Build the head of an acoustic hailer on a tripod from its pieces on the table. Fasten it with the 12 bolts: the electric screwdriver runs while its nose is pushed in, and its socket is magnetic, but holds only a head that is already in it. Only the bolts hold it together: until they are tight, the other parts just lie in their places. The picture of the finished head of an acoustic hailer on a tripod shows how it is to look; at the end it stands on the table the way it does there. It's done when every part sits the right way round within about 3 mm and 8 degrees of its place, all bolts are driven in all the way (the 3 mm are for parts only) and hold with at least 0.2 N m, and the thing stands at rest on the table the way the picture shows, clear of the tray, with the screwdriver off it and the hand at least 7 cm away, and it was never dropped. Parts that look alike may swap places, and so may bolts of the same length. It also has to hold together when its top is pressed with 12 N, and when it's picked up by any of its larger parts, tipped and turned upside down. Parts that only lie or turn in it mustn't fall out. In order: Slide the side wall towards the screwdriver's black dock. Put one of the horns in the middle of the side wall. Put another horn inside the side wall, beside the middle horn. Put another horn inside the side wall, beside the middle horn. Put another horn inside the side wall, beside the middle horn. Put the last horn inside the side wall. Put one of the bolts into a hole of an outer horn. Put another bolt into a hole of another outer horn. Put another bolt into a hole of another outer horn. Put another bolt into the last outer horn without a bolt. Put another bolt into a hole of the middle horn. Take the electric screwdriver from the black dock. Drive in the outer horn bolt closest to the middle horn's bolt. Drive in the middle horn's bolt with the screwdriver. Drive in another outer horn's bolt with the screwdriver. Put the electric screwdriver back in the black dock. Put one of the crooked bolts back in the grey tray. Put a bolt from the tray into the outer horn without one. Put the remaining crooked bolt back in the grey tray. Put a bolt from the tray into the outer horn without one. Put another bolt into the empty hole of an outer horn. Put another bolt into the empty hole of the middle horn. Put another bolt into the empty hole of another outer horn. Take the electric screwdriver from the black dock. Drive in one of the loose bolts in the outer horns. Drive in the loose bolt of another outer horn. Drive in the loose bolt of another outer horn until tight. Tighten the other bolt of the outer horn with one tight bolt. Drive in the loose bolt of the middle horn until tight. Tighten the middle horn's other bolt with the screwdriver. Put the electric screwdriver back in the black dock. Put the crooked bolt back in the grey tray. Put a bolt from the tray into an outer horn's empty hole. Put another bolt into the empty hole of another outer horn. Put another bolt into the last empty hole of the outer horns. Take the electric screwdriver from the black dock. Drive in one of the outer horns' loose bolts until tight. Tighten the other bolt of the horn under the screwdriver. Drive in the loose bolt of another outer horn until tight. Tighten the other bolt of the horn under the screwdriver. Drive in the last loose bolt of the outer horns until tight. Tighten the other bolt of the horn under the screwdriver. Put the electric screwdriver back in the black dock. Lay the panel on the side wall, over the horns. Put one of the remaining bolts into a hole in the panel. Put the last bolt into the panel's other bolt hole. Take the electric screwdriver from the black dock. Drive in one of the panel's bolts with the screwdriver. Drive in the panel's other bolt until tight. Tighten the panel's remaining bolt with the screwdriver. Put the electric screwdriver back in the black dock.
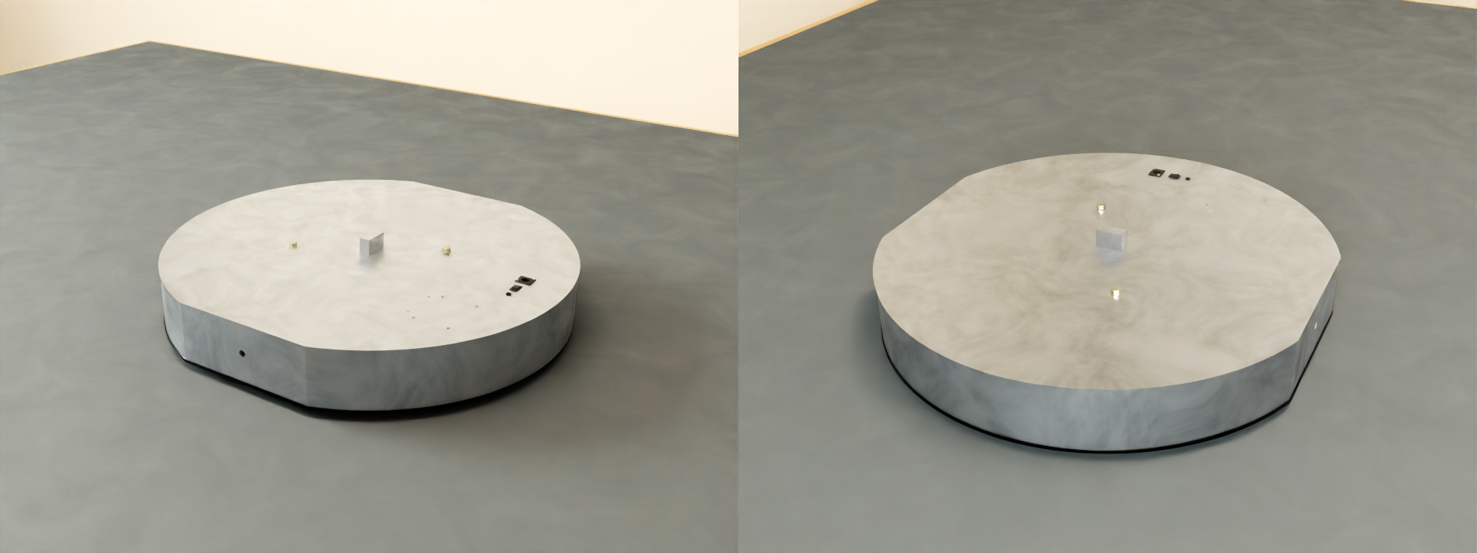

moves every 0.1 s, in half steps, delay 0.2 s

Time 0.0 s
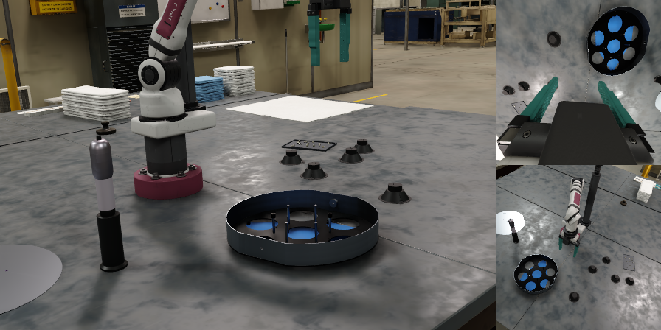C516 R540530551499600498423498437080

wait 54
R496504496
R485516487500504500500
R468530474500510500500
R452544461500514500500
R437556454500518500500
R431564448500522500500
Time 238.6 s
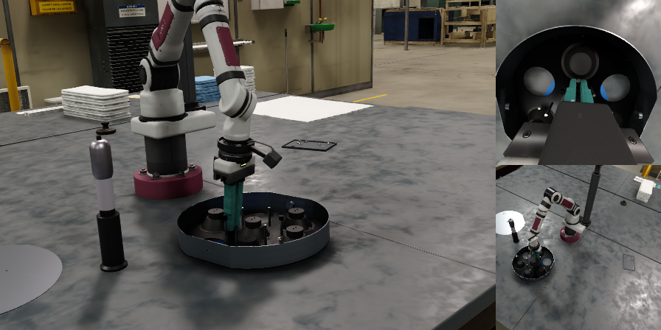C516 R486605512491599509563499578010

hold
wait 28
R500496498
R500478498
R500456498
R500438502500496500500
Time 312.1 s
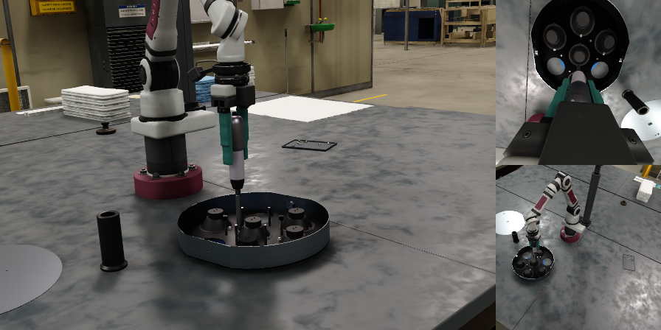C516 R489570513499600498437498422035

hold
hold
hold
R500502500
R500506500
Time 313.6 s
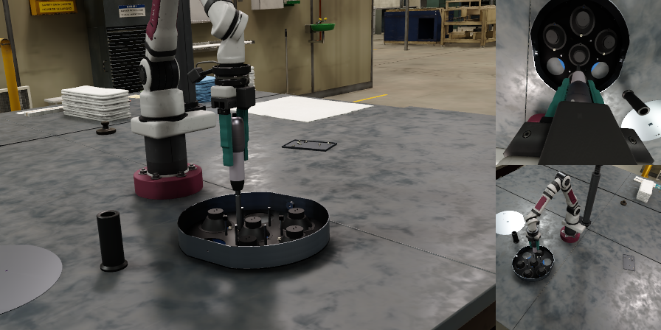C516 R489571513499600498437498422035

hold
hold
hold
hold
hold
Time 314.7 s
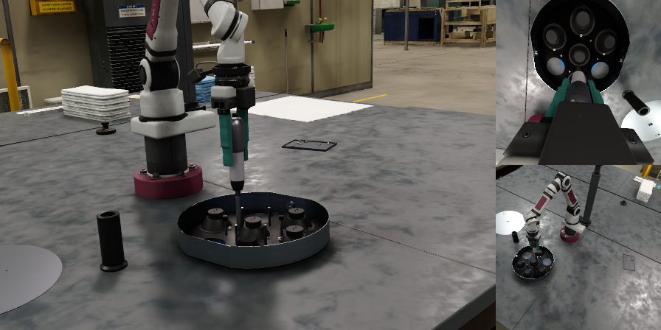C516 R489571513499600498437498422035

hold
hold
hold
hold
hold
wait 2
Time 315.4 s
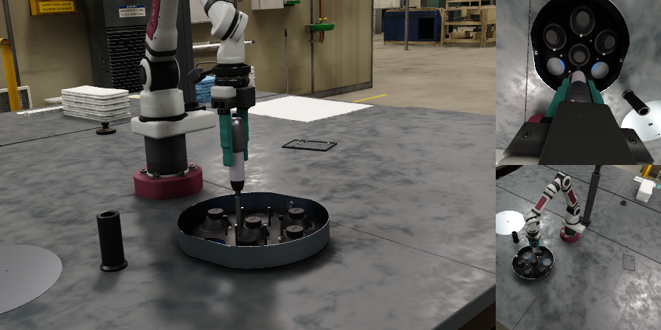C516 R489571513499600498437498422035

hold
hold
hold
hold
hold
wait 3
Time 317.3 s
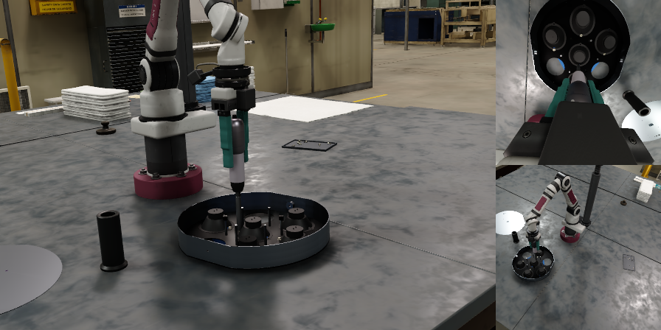C516 R489571513499600498437498422035

hold
hold
hold
hold
hold
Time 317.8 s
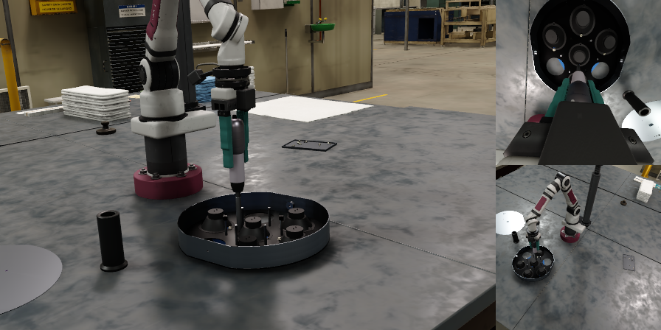C516 R489571513499600498437498422035

hold
hold
hold
hold
hold
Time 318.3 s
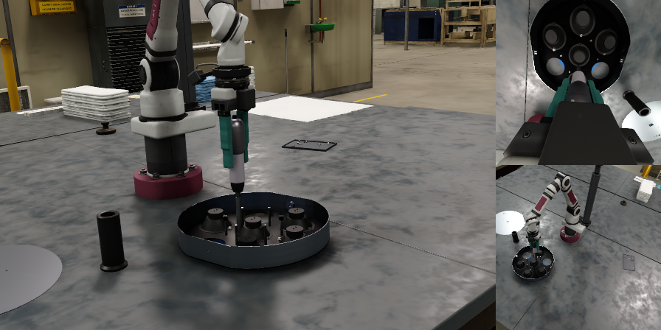C516 R489571513499600498437498422035

hold
hold
hold
hold
hold
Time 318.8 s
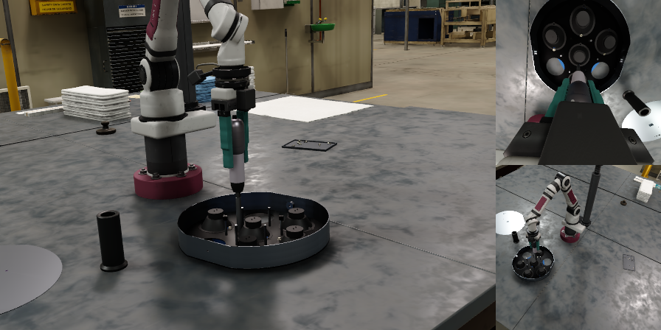C516 R489571513499600498437498422035

hold
hold
hold
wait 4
R500502500
R500500500
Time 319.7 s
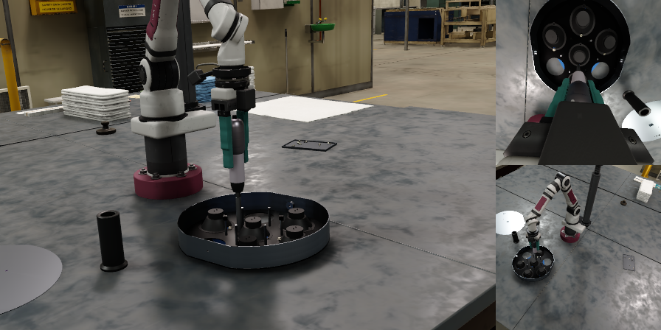C516 R489571513499600498437498422035

R500498500
hold
R500500500
hold
hold
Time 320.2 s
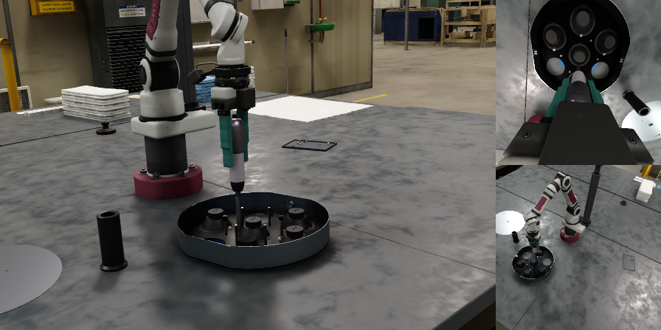C516 R489571513499600498437498422035

hold
hold
hold
hold
hold
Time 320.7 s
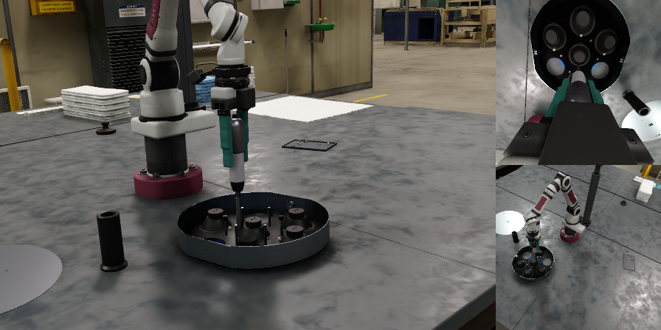C516 R489571513499600498437498422035

hold
hold
hold
hold
hold
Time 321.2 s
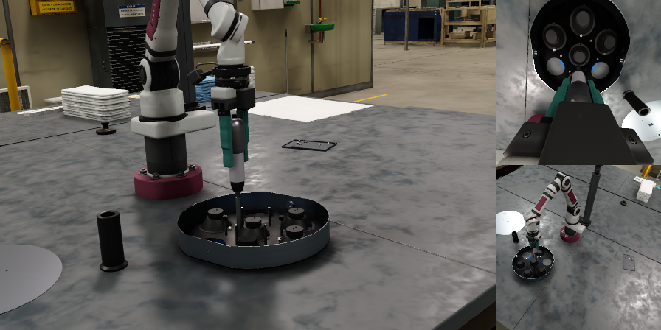C516 R489571513499600498437498422035

hold
hold
hold
hold
hold
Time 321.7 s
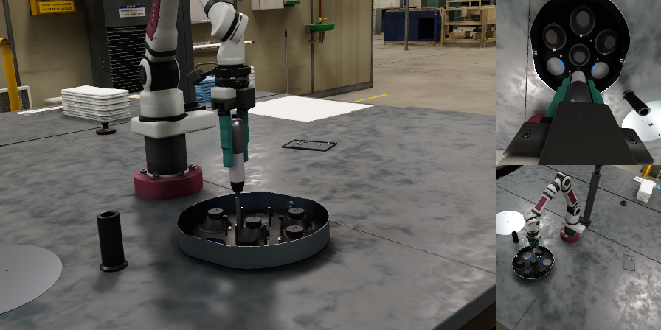C516 R489571513499600498437498422035

hold
hold
hold
hold
hold
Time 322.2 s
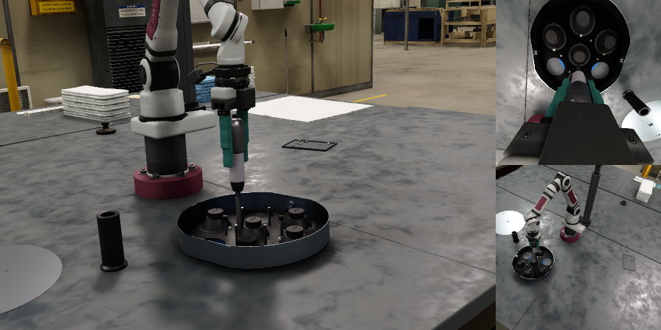C516 R489571513499600498437498422035

hold
hold
hold
hold
R500496500
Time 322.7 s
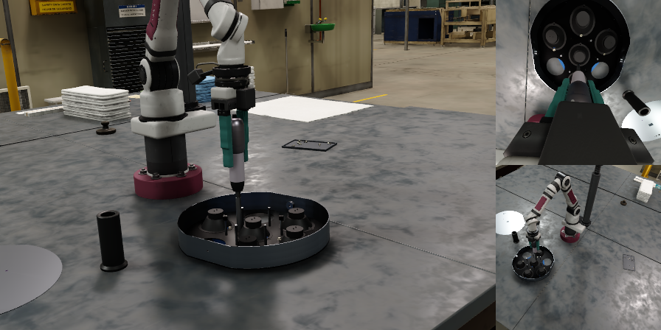C516 R489571513499600498437498422035

R500484500
R500464502
R504446502
R512438505
R539446512
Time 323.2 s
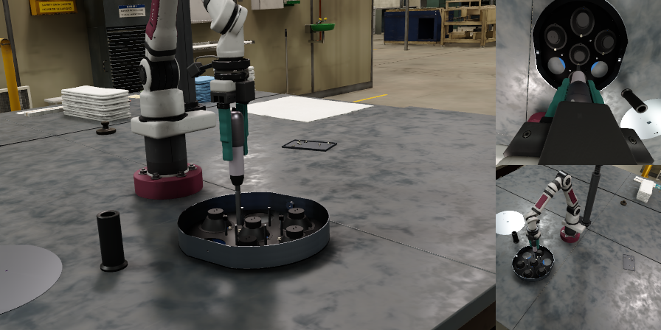C516 R489565513499600498437498422035

R565462522
R582484527
R582502527
R567518522
R549528517
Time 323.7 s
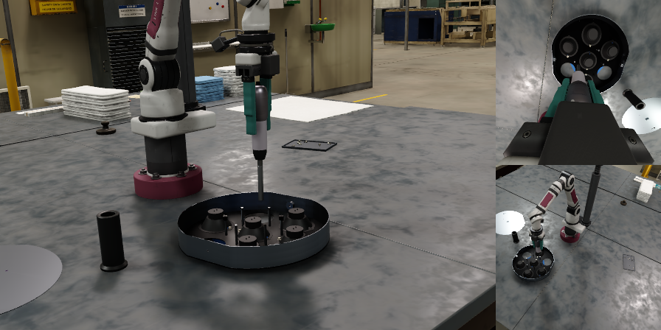C516 R505557518498600498437497422035

R531530510
R514524503
R504514502
hold
hold
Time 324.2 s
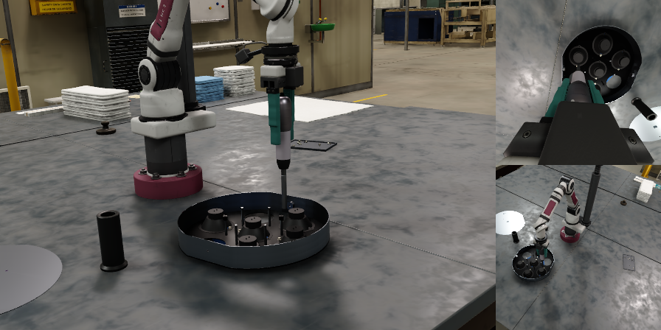C516 R512564520499600498437498422035

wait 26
R500500500
R496514502
R492530508
R491532511
R494516506
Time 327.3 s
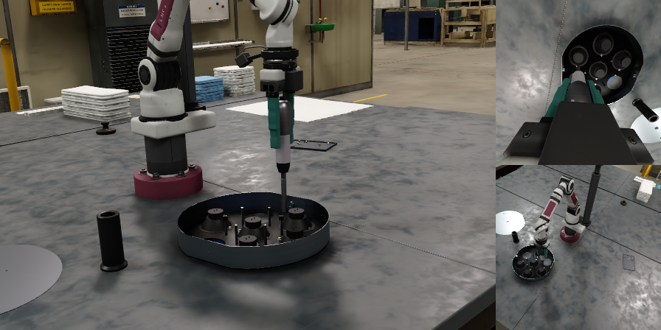C516 R511567521499600498437498422035

hold
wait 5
R500500500
R500504500
R500504500
R500502500
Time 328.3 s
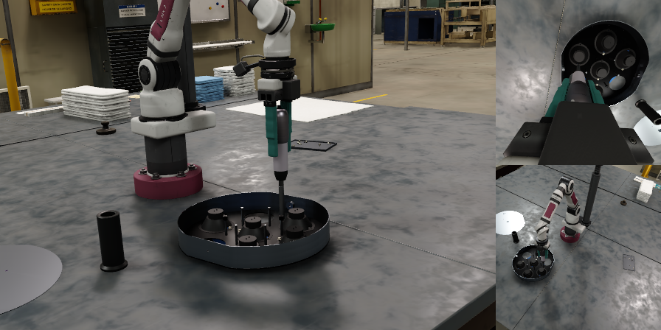C516 R511570522499600498437498422035

hold
hold
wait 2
R500502496
R502502492
R502502492
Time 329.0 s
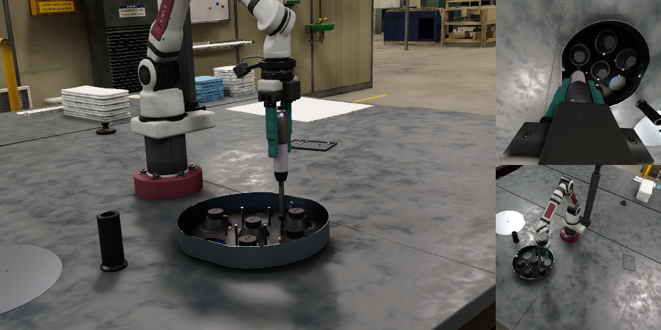C516 R511570522499600498437498422035

hold
hold
hold
hold
hold
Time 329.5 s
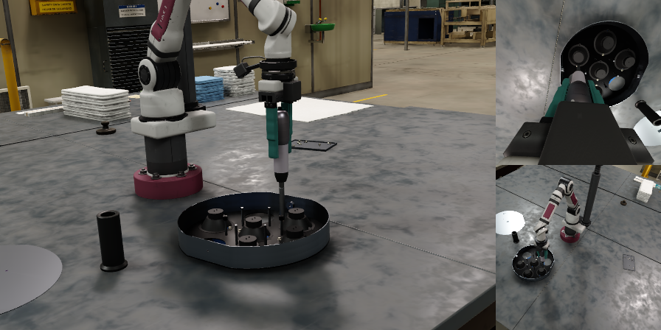C516 R511570521499600498437498422035

R500502498
R500502496
hold
hold
hold
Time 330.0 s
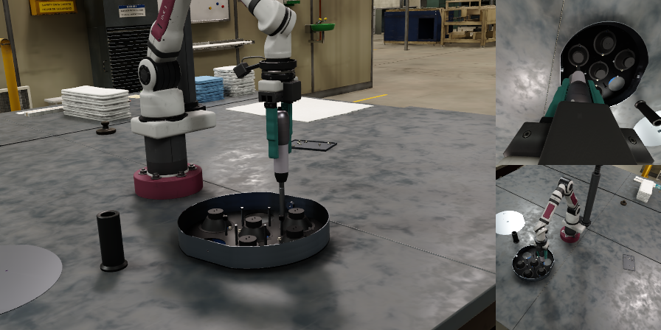C516 R511570520499600498437498422035

hold
hold
hold
R500498502
R500496502
R500496502
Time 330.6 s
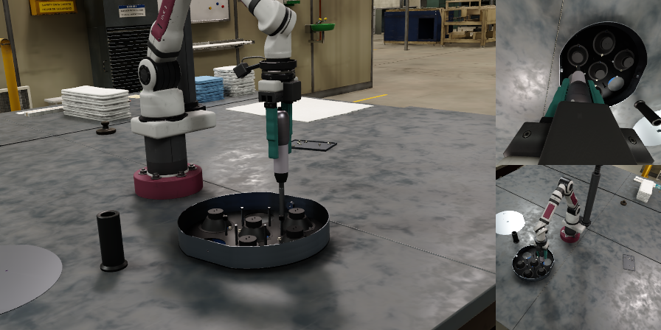C516 R511570520499600498437498422035

hold
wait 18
R500498502
R500498504
R500498508
hold
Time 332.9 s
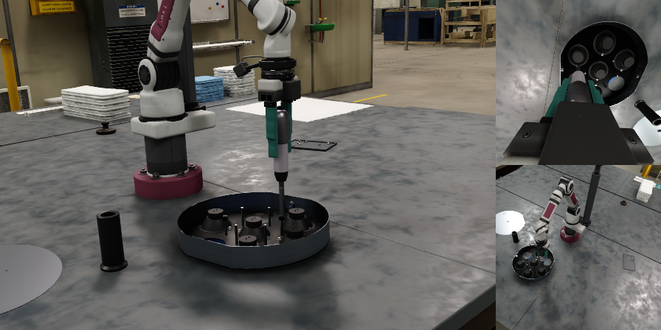C516 R511570521499600498437498422035

hold
hold
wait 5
R500498500500500502500
R502498500
hold
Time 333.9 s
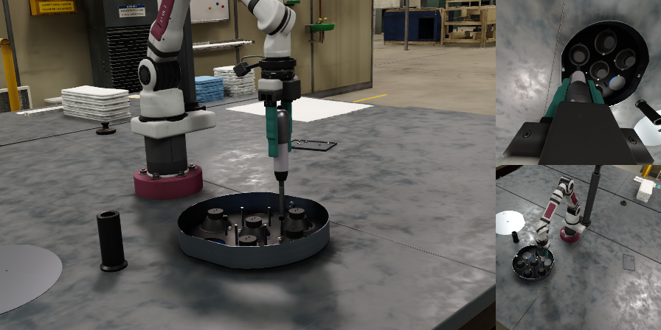C516 R511570522499600498437497422035

hold
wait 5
R500500500
R500502500
R500502500
hold
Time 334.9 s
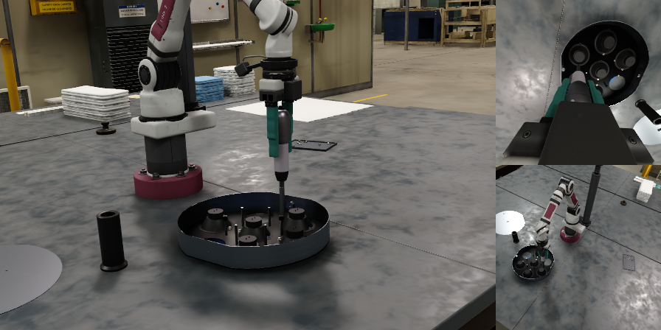C516 R511570522498600498437497422035

hold
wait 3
R500500500
hold
hold
hold
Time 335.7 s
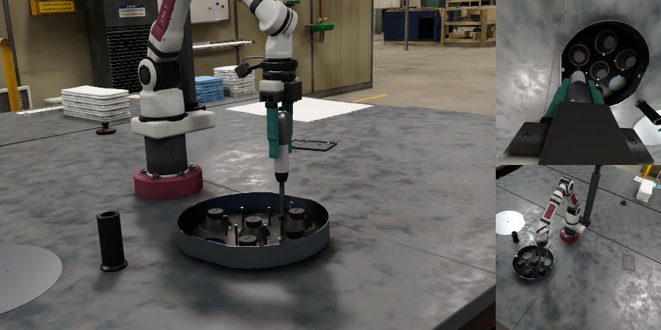C516 R511570522498600498437497422035

hold
hold
hold
hold
R500500500
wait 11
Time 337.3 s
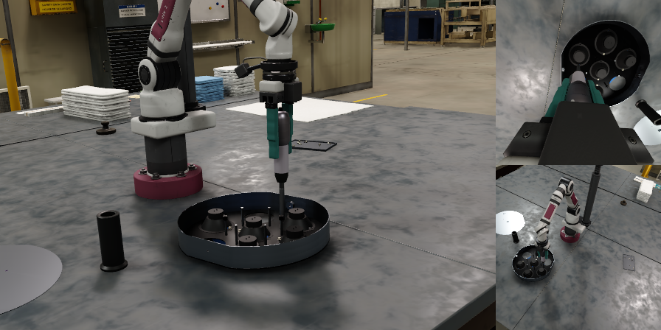C516 R511570522498600498437497422035

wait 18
R500502500
R500506500
R500510500
hold
hold
hold
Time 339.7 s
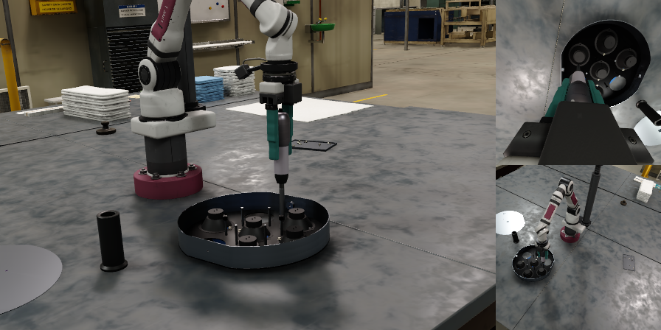C516 R511571522498600498437497422035

hold
hold
hold
hold
hold
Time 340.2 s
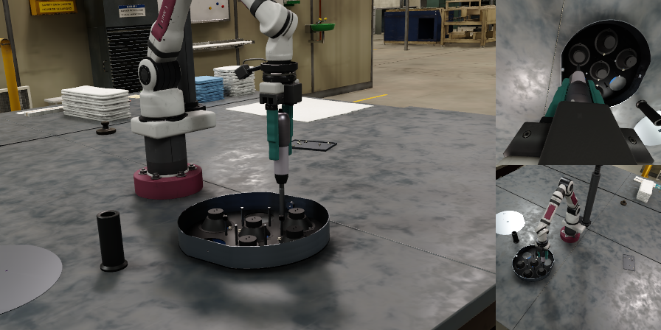C516 R511571522498600498437497422035

hold
hold
hold
hold
hold
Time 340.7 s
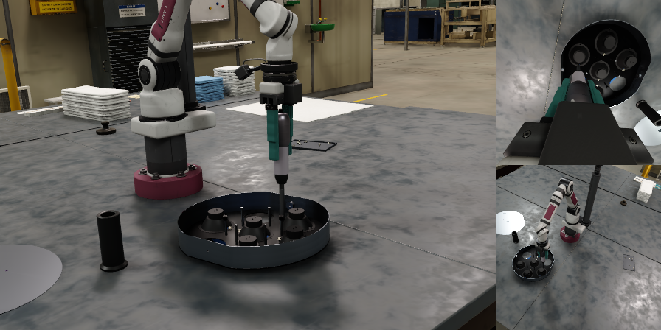C516 R511571522498600498437497422035

hold
hold
hold
hold
hold
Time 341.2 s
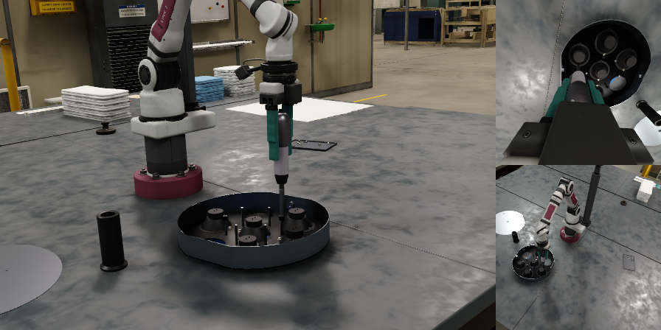C516 R511571522498600498437497422035

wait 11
R500500500
R500498500
R500498500
hold
hold
hold
hold
hold
hold
hold
hold
hold
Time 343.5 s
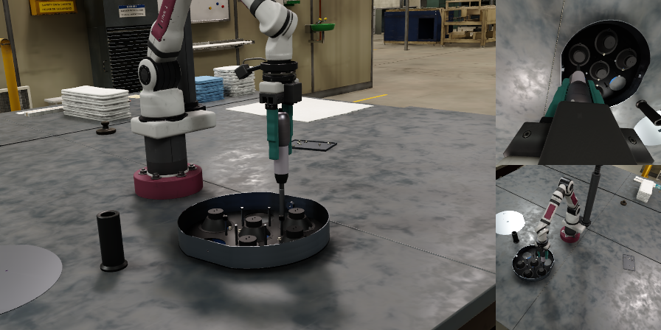C516 R511571522498600498437497422035

hold
hold
hold
hold
hold
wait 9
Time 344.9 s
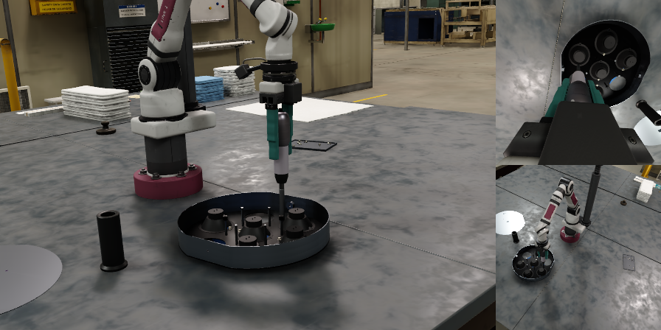C516 R511571522498600498437497422035

hold
hold
hold
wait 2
R500498500
R500484500
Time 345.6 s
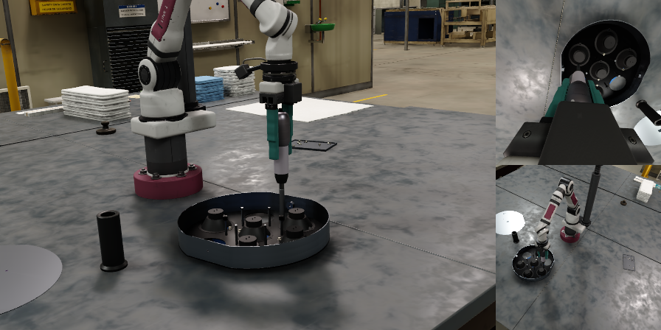C516 R511571522498600498437497422035

R500466500
R500448498
R500440492
R498446462
R496462428
